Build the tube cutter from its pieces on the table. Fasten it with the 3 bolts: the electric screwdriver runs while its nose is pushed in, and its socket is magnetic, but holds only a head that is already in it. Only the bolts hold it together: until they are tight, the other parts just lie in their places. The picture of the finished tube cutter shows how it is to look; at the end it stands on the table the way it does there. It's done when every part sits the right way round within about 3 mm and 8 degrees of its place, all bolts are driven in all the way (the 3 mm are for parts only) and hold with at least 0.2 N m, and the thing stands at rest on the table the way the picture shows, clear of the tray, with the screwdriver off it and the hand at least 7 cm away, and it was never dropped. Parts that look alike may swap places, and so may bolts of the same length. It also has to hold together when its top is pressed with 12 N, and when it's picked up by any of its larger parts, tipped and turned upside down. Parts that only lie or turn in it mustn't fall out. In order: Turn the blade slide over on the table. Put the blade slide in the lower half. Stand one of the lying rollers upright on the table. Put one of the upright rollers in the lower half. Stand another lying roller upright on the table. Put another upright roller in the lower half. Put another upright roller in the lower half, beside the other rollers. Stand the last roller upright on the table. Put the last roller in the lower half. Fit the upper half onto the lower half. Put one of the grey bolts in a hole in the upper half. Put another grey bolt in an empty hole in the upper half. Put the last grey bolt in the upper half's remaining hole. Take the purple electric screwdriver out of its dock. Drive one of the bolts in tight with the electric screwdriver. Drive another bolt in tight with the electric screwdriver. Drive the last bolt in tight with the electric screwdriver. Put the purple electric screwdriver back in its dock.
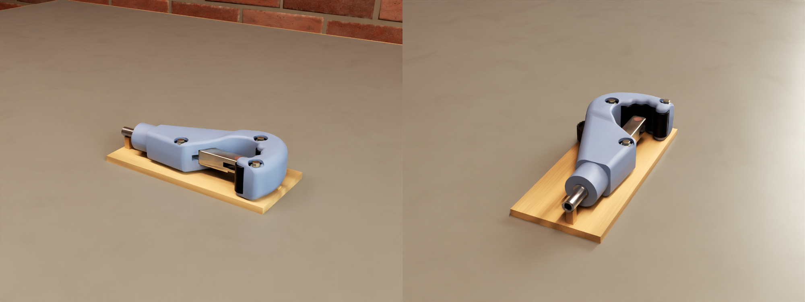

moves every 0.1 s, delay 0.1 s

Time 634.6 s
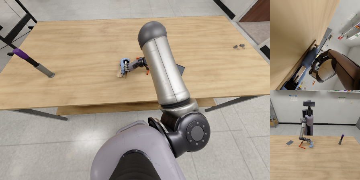C564 R480630361428540557439502421000t515532590i516547592m505537558r492534552e512548317 E476564

Rt500499500i500501500m500500503r500500503
Rm500500503
Rt500496500i499504500
Rr500500501
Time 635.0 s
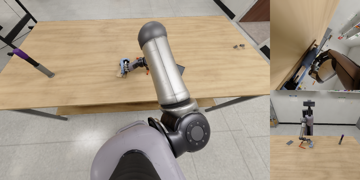C564 R480630361428540557439502421000t515531590i516548592m505537561r492534555e512548317 E476564

hold
hold
hold
hold
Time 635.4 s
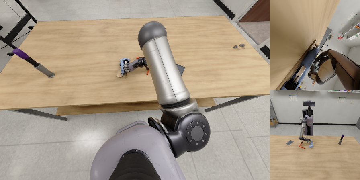C564 R480630361428540557439502421004t515527590i515551592m505537562r492534555e512548317 E476564

hold
hold
hold
hold
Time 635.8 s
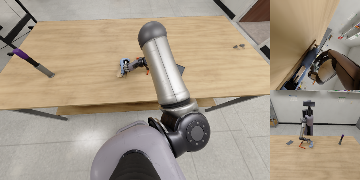C564 R480630361428540557439502421004t515527590i515552592m505537562r492534555e512548317 E476564

hold
hold
R499501500
R499500500
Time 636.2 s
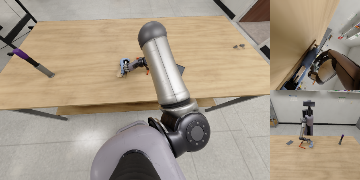C564 R480630361428540557439502421004t515527590i515552592m505537562r492534555e512548317 E476564

R499497500500500504500t500499500i500501500
R499494500499500502500
R499491500497500499500
R499488499494500494500
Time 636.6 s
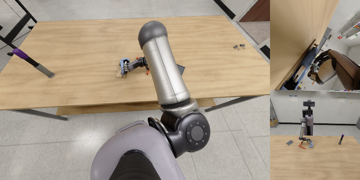C565 R480629361428540556439501421005t515527590i515552592m505537562r492534555e512547316 E476564

R499487499491500490500
R498486500489500486500
R498487500487500484500
R498487500487500484500
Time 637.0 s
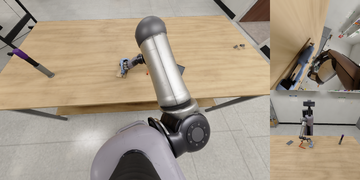C565 R480625361435557550439500421005t515527590i515552592m505537562r492534555e508542313 E476564

R499489500488500485500
R498491500490500487500
R498493500493500490500
R498495500495500493500
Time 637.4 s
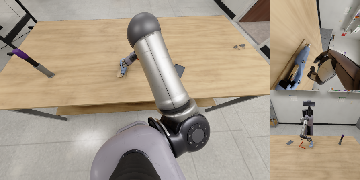C565 R480623361445572542439500421005t515527590i515552592m505537562r492534555e503540309 E476564

R499497499497500496500
hold
hold
R500499499
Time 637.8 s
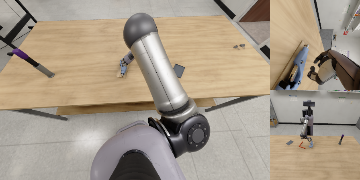C565 R480622361449576539439500421005t515527590i515552592m505537562r492534555e502539309 E476564

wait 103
R499496499
R499492499
R499482500
R500471500
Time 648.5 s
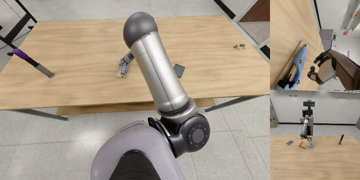C565 R480619361449576539439500421005t515527590i515552592m505537562r492534555e502538308 E476564

R499459500
R499450499
R499443499
R500439499
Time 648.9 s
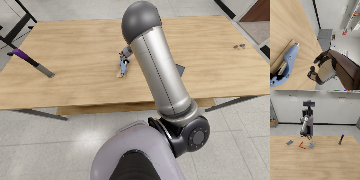C565 R480604362449576540439500421005t515527590i515552592m505537562r492534555e503530302 E476564

R500438499
R500440498
R500447498e508481485
R500455499e515481489
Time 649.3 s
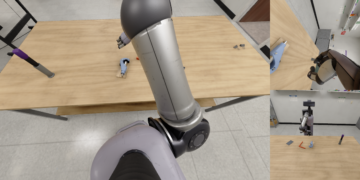C565 R480583361449576540439500421005t515527590i515552592m505537562r492534555e504522296 E476564

R500466500
R500477500
R500488499
hold
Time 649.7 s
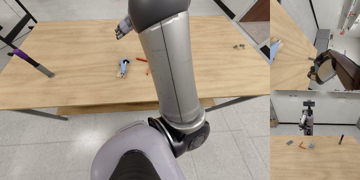C565 R480574361449576539439500421005t515527590i515552592m505537562r492534555e508519294 E476564

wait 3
R499499499
hold
Rt500497504i499504505m500500504
Rt500487511i500515512m499504519
Rt501474514i501528513m499522537
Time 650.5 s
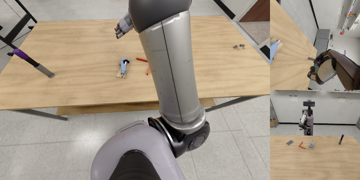C565 R480574361449576539439500421008t515525592i514555595m505536564r492534555e508519293 E476564

Rt501468509i503529507m500544538
Rt499475503i503519501m500544524
Rt497487499i505509498m501533507
Rt498495499m501516500
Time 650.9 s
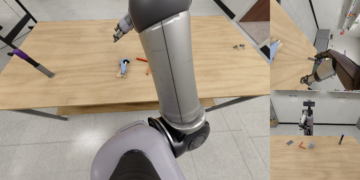C565 R480574361449576539439500421078t515492604i517587605m504578606r492534555e508519293 E476564

hold
hold
B501501501
B504506503
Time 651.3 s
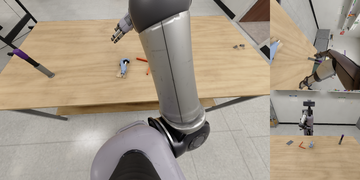C565 R480574361449576539439500421081t513489603i520585606m505589606r492534555e508519293 E476564

B508513507
B513521512
B518529517
B523536521
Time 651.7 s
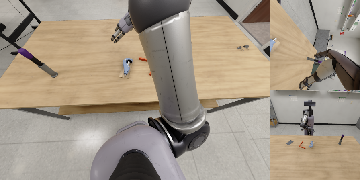C564 R480574361449576540439500421081t513489603i520585606m505589606r492534555e504519294 E476564

B526542525
B529548528
B532553531
B535556533
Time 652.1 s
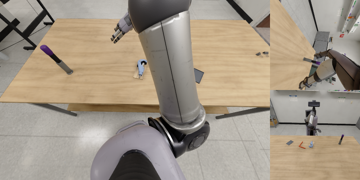C565 R480574361449576540439500421081t513489603i520585606m505589606r492534555e507519293 E476564

B536559535
B537561535
B537562536
B537562536
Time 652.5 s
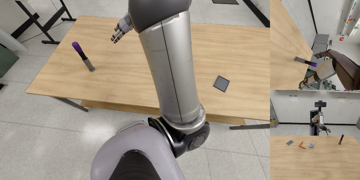C565 R480574361449576539439500421081t513489603i520585606m505589606r492534555e503519294 E476564

B536560535
B535557533
B533554531
B530550529
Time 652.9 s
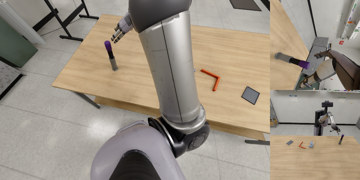C565 R480574361449576539439500421081t513489603i520585606m505589606r492534555e508519293 E476564

B527544526
B524537522
B520531518
B515524514
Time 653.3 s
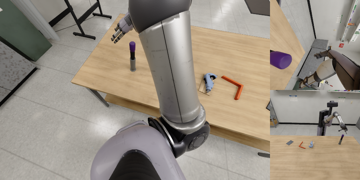C565 R481574361449576539439500421081t513489603i520585606m505589606r492534555e508519293 E476564

B509516510
B504507505
hold
hold
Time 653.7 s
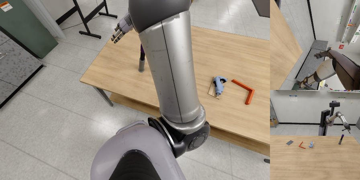C564 R480574361449576540439500421081t513489603i520585606m505589606r492534555e508519293 E476564

hold
hold
hold
hold
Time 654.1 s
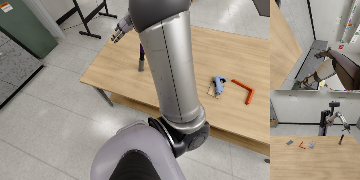C565 R480574361449576539439500421081t513489603i520585606m505589606r492534555e508519293 E476564

hold
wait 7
E497500
E480500
E456500
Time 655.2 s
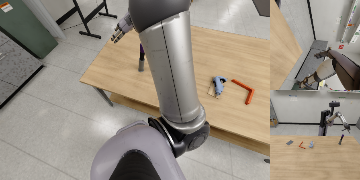C565 R480574361448576539439500421081t513489603i520585606m505589606r492534555e507519293 E476564

E438500
E439500
E459500
hold
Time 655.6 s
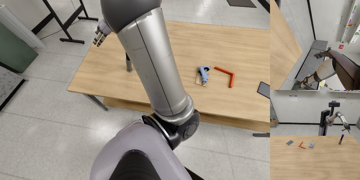C565 R451574354441576526459500409081t513489603i520585606m505589606r492534555e494519294 E463564

hold
hold
hold
hold
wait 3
